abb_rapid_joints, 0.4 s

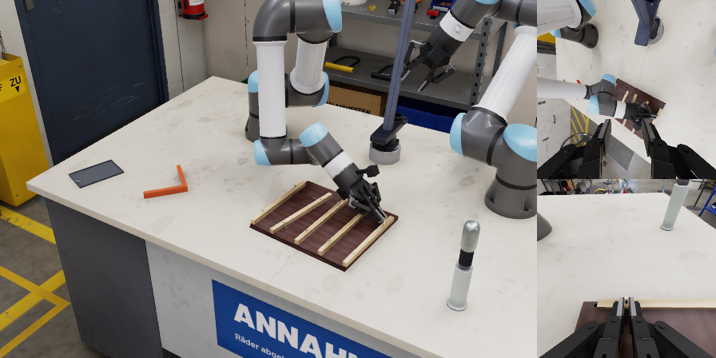R joints 35 36 126 201 54 144, 364 135 50, 8 78 -62, 100 -10 0, 6. L joints 11 -49 120 85 63 -150, 209 143 386, 13 -48 -87, -23 84 -50, 42. Camera 1658 631 1026, -71 -46 -54, -54 84 -2
T_ROB_R: MoveAbsJ [35.4,35.6,126.4,201.4,54.0,144.2], vmax, fine, tool0;
T_ROB_R: g_MoveTo 6.2;
T_ROB_L: MoveAbsJ [11.5,-49.0,120.0,85.5,63.5,-150.0], vmax, fine, tool0;
T_ROB_L: g_MoveTo 42.1;

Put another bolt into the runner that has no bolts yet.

T_ROB_R: MoveAbsJ [35.4,36.1,126.3,201.5,54.1,144.1], vmax, fine, tool0;
T_ROB_R: g_MoveTo 0.1;
